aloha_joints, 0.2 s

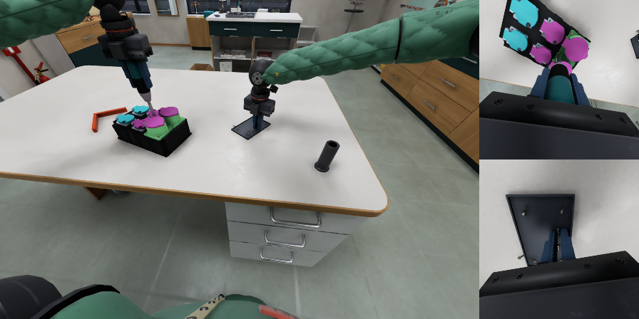R joints 111 23 -117 100 -74 69 95, 758 10 15, 0 0 -100, -42 -91 0, 9. L joints 113 67 -93 117 106 -101 52, 638 369 224, 0 -1 -100, 1 -100 1, 36. Torso joints 445. Base. Camera 142 13 445, 69 8 -72, 12 -99 0
[1.966, 1.170, -1.620, 2.047, 1.846, -1.769, 0.912, 0.32, 1.933, 0.399, -2.044, 1.754, -1.292, 1.197, 1.655, 0.08, 0.445, 0.000, 0.000, 0.000]

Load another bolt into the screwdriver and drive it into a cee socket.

[1.965, 1.168, -1.620, 2.046, 1.848, -1.769, 0.913, 0.27, 1.932, 0.398, -2.046, 1.754, -1.293, 1.196, 1.657, 0.08, 0.445, 0.000, 0.000, 0.000]
